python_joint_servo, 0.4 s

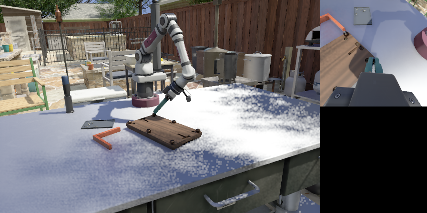R joints -13 47 107 -52 73 138, 292 -50 52, -36 -56 -75, -85 53 2, 6. Camera 1343 -471 444, -88 37 -31, 40 92 -3
arm.servo_j([-0.221, 0.819, 1.872, -0.910, 1.275, 2.410])
arm.gripper.move(0.006)

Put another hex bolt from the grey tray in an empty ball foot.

arm.gripper.move(0.021)
